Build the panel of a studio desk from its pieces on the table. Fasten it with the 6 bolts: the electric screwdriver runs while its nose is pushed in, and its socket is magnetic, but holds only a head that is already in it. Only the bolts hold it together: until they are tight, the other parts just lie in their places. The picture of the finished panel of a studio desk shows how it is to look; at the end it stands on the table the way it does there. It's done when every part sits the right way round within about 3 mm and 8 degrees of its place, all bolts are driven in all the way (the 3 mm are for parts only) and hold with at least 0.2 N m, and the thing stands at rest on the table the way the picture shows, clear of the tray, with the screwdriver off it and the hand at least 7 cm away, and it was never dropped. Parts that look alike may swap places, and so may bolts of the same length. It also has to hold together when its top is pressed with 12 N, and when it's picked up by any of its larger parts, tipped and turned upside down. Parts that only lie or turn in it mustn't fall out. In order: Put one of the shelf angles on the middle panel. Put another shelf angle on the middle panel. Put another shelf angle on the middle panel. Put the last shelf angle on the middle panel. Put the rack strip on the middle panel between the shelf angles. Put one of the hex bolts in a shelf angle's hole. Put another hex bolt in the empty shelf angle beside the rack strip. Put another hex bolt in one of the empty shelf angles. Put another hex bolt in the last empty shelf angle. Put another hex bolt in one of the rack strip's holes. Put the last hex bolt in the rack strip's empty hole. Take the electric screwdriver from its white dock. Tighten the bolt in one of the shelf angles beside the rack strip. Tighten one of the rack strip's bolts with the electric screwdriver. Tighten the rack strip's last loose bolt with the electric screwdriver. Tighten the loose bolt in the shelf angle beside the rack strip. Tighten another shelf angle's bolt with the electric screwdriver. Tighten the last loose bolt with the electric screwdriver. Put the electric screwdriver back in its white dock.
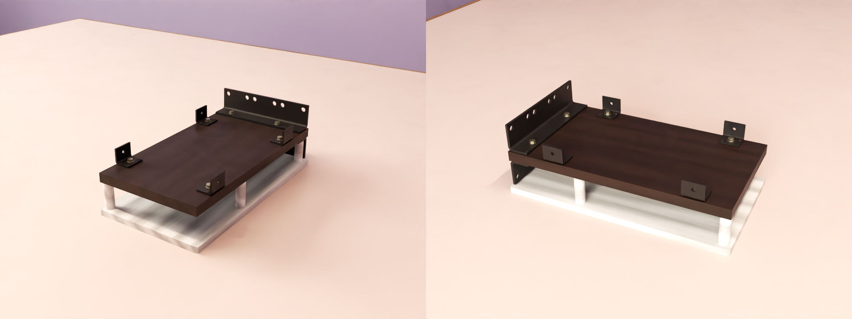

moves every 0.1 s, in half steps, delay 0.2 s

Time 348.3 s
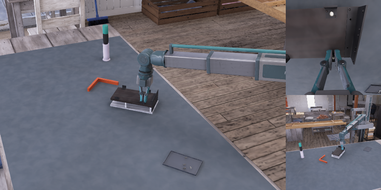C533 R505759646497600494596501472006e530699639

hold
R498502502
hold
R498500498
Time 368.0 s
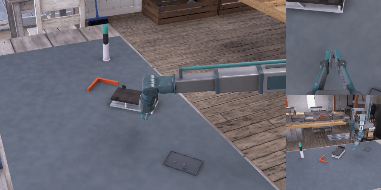C533 R507756604492593536599512490006e534698585

R434484597470508501500
R434486599472508501500
R434488599472508501500
R434488599472508499500
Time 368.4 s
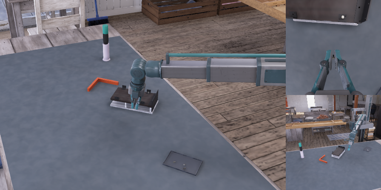C533 R494753624493598517598510483006e522694608

R434488599472508499500
R438490595472508499500
R444496587474508499500
R454504569478506498500
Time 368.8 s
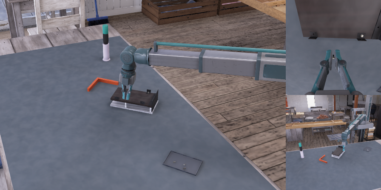C533 R482751641494600501597506476006e509692632

R465510551484504498500
R481512530
R492512514
R498508504
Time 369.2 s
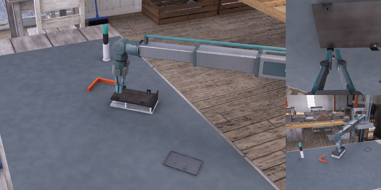C533 R474751654495599487596502472006e499692652

hold
R500502500
hold
hold
